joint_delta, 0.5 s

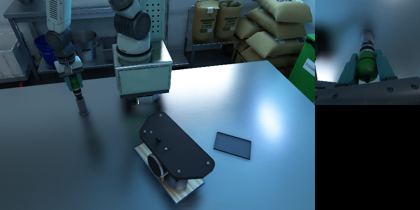R joints 47 27 -27 143 45 18 45, 98 -305 927, 1 1 -100, 34 -94 0, 36. Camera 883 -114 1517, -70 16 -69, 20 98 2

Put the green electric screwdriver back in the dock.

R537519543501536473466490
